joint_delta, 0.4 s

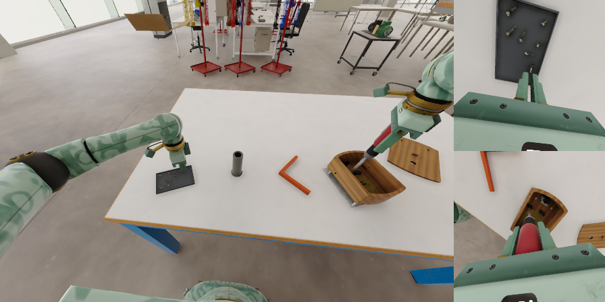R joints 92 61 -69 85 131 -129 10, 535 -416 979, 0 -1 -100, 87 -50 1, 35. L joints 72 40 -74 91 102 -106 15, 527 222 796, 0 0 -100, 92 39 0, 7. Torso joints 264. Base. Head 6 48. Camera 176 7 1298, 67 6 -74, 10 -100 0

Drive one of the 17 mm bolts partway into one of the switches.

R507498498493508492501490 L500501500501500500500501
